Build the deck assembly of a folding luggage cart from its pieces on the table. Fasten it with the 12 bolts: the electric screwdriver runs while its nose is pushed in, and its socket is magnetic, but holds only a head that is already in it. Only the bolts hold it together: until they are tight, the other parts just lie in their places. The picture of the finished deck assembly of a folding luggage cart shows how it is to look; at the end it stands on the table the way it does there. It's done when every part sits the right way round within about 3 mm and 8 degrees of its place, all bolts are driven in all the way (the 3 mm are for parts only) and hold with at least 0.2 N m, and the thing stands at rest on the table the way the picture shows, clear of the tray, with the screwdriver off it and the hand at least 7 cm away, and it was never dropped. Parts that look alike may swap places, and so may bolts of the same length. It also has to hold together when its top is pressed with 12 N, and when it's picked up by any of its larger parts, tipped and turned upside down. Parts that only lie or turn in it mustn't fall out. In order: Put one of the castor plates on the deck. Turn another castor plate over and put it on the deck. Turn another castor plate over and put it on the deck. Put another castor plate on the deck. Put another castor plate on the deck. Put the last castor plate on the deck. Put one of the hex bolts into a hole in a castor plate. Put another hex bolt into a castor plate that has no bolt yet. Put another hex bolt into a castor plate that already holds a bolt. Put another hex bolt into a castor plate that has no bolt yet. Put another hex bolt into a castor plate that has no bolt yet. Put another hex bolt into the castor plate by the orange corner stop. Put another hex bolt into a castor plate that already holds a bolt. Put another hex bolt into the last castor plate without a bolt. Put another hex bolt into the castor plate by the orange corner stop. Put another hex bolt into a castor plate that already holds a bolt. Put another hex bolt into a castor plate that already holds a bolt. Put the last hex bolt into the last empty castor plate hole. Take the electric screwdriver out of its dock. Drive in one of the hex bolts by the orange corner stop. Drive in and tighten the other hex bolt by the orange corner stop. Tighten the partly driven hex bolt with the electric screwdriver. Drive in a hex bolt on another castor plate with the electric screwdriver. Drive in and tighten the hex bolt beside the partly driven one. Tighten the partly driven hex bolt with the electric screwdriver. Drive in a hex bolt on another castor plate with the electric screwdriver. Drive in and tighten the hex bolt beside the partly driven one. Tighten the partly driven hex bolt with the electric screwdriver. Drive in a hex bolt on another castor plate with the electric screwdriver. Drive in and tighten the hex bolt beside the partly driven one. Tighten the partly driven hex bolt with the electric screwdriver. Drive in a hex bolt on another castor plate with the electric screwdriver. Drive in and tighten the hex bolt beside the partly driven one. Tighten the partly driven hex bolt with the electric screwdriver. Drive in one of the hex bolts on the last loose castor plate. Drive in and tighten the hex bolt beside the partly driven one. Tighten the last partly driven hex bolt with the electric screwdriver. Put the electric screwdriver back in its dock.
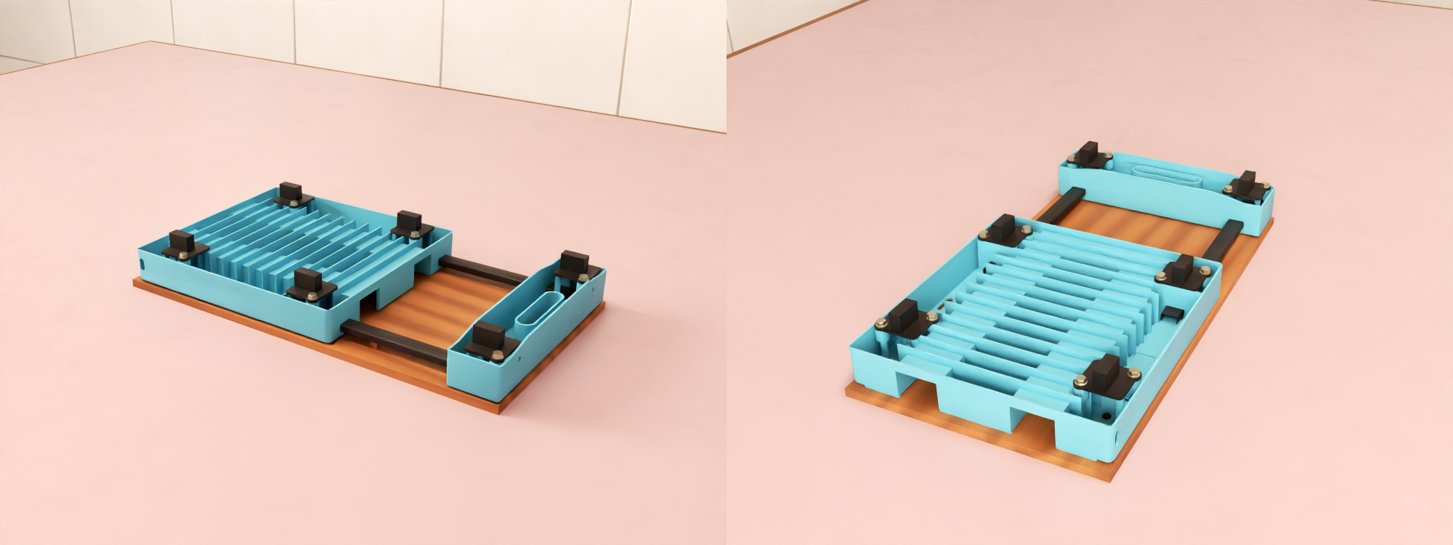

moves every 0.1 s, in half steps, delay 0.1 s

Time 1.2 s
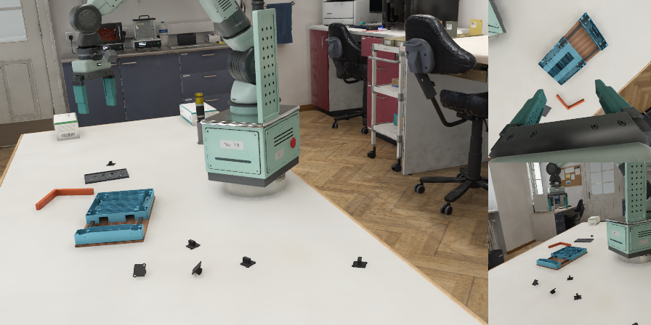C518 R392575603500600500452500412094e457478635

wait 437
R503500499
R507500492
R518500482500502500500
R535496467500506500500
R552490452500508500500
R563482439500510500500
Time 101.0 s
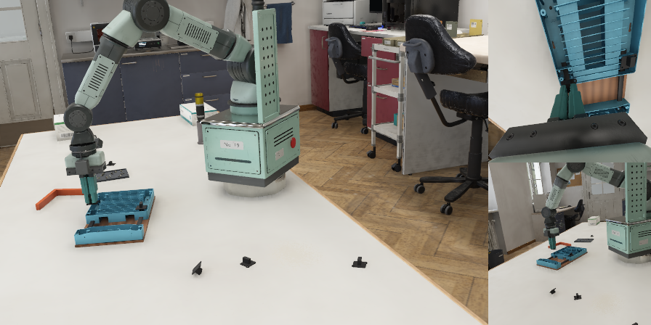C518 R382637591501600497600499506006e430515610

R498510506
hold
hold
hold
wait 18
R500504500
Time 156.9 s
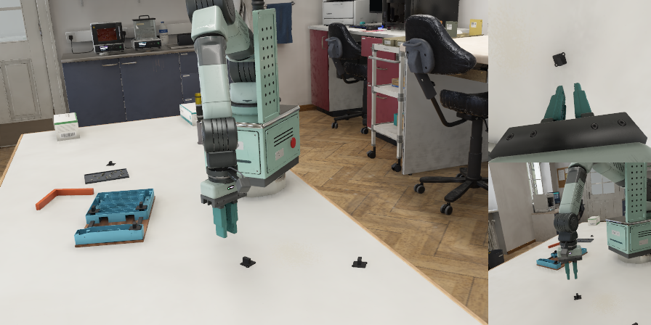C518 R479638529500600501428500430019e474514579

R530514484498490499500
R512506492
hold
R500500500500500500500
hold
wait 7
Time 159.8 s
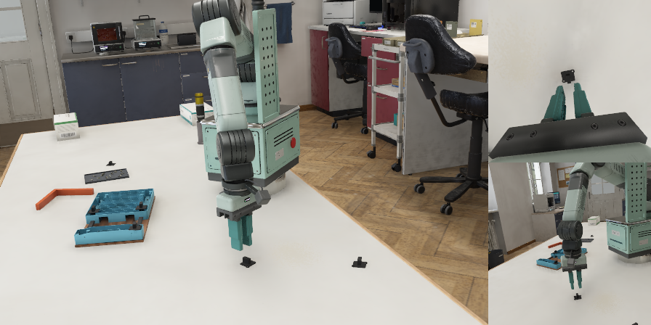C518 R485645525500600500433500426019e478521575

R506532496
R503526497
R503518499e496518494
R502512501
R500506500
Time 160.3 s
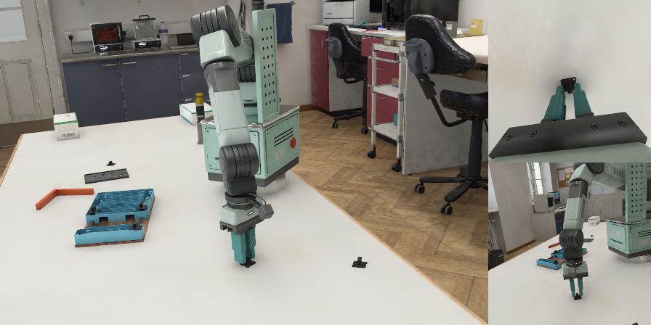C518 R486652524500600500433500426019e477527572

hold
hold
R500500500500500500480
hold
hold
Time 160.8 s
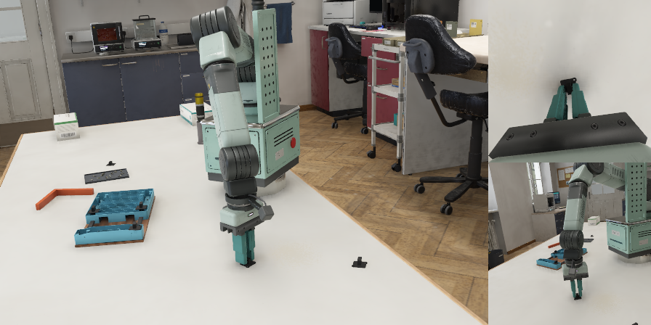C518 R486652524500600500433500426008e477528572

hold
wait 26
R500498500
R500496500
R498490499
R496482500
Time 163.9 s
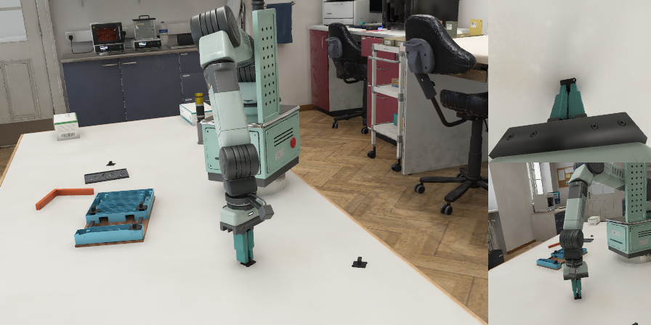C518 R486651524500600500433500426006e477528572

R486472503500502500500
R471462508500506500500
R448450511500512500500
R431446515502514501500
R417446518502518501500
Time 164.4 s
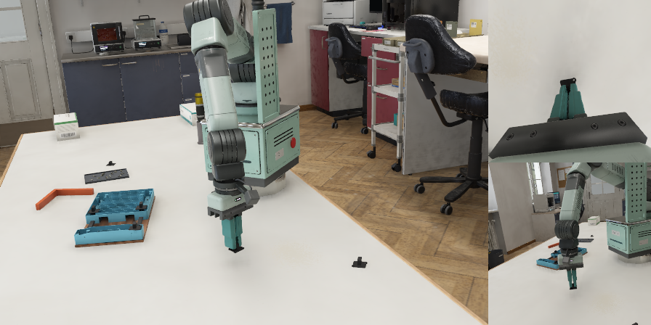C518 R478642526499600500429499430006e473521576

R414454521500518500500
R408464525500520500500e444474538
R403472527500520500500
R399482530500520500500
R399490530500522500500
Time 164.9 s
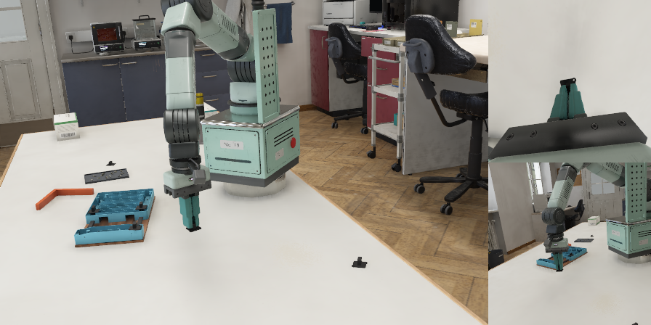C518 R454631533500600500418500443006e460512586

R401496531500522500500
R400498535500522500500
R401500536500520500500
R401500536500520500500e450512532
R401502538500520500500
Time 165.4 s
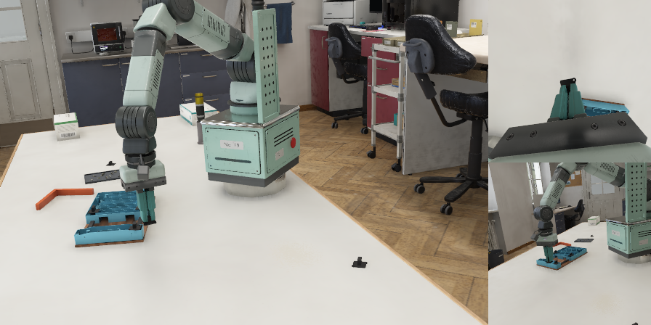C518 R428631542500600500408500461006e447512594

R403506538500520500500
R404510541502522501500
R406510542502522501500
R405514543500520500500e452528533
R407518544499520502500
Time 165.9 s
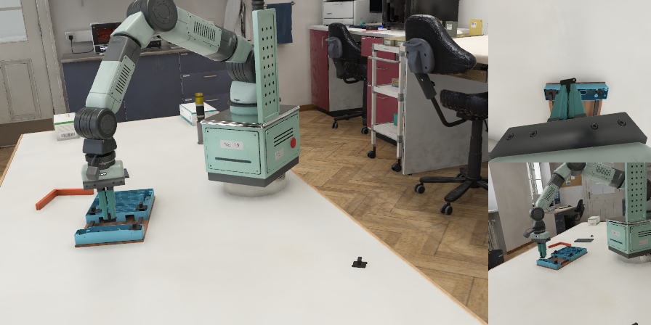C518 R402633553500600501402500479006e435517602

R419522541499518502500
R427522537499516502500
R451520525500510500500
R473518513500506500500
R490512504
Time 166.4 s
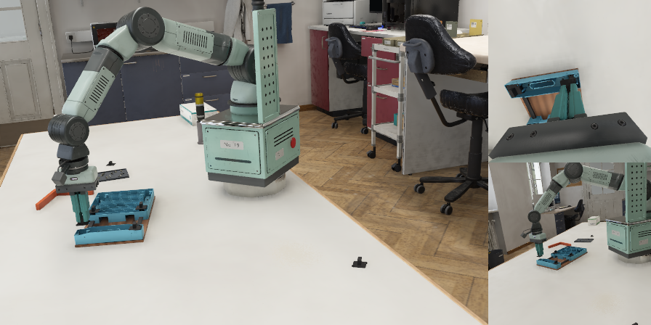C518 R384638562500600501400500492006e426526608

R497506501
R501502498
hold
R500500500
hold
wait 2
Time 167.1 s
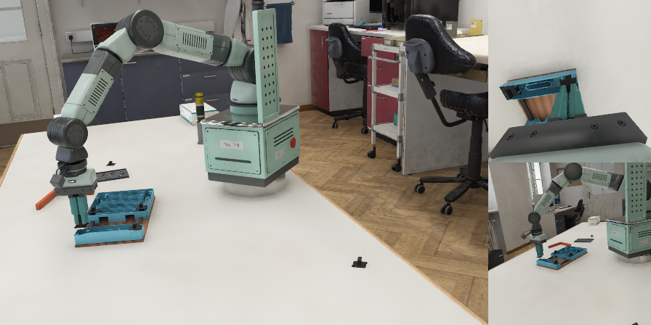C518 R384639562500600500400500493006e425527608

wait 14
R500504500
R500508500
R500514500
R500516500
R500516500
R500512500
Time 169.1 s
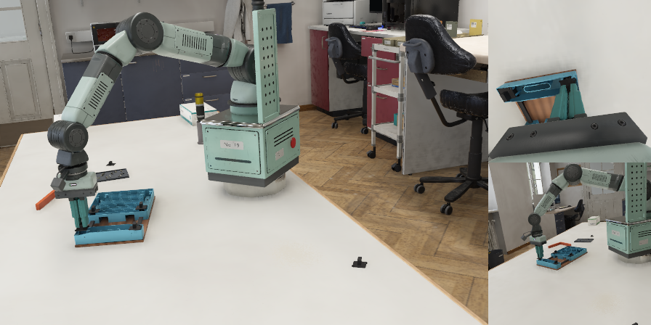C518 R384642562500600501400500493006e425529607

R500508500498502499500
R500506500
R500504500500500500500
hold
R500502500
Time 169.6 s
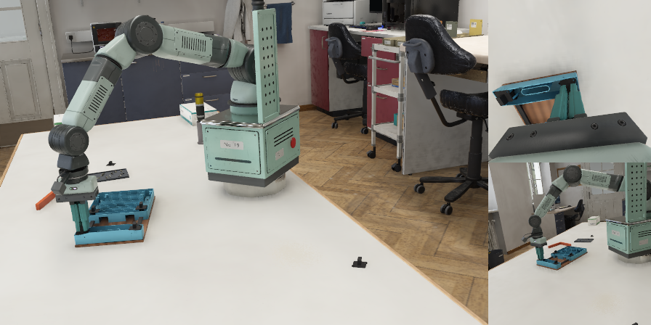C518 R384644562500600500400500494006e424530607

hold
hold
hold
Re517498479
hold
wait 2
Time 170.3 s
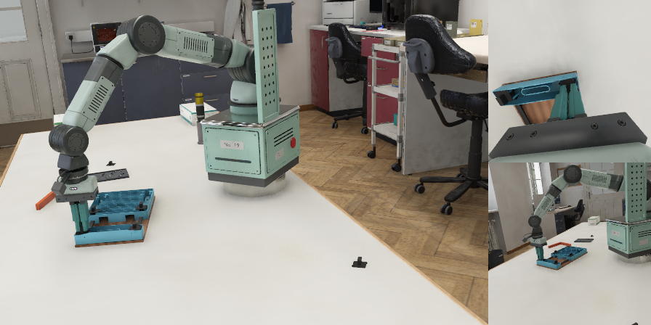C518 R384644562500600500400500493006e426530605

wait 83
R500502500501500498514
R500502500501500498508
hold
hold
R500498500
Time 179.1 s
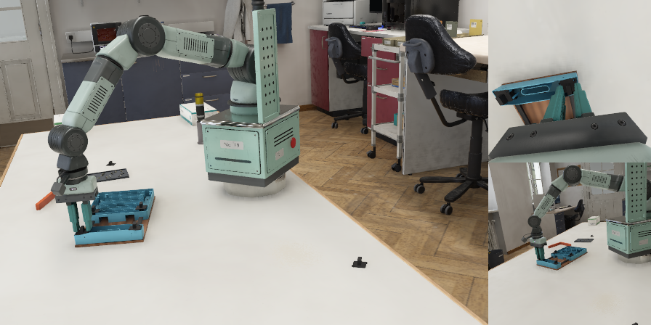C518 R384644562501600500400501493020e426531605

R500496500
R500494500
R503490499
R509484495499498502500
R521480485497494501500
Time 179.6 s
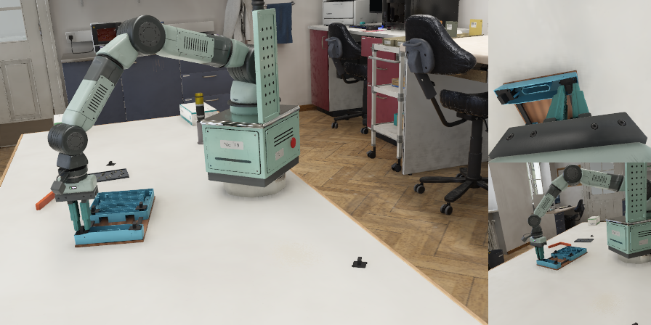C518 R384643562501600500400501493014e426530605

R538480470494490500515
R557480456492486499500
R570482449490480498500
R578484445490478498500
R585486446491478496500
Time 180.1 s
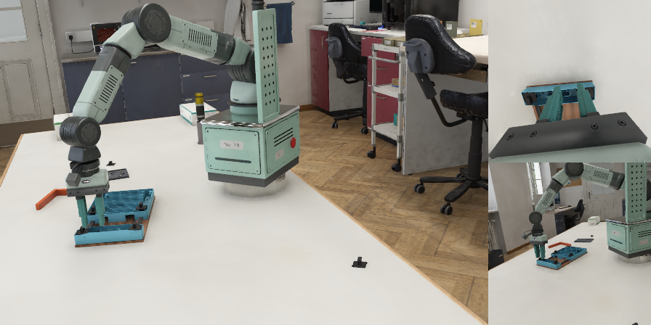C518 R395638553501600494402500482029e431522603

R586488446491478496500
R586490448489478496500
R589492452489478496500
R590494454489478496500e517490490
R591496457490480494500
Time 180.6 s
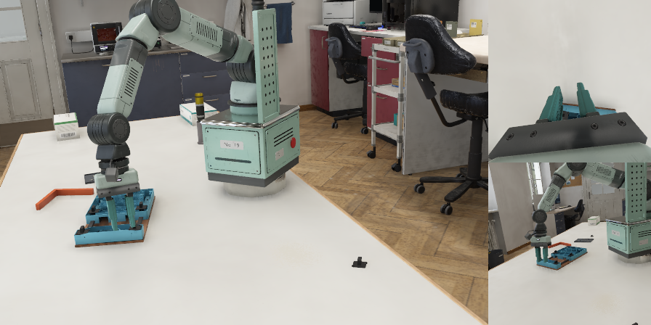C518 R418635539506599486407500463029e438517598

R594496458490478494500
R596496461491478494500
R596498465491478494500
R598500466490478494500
R598500471490478492500e512506486
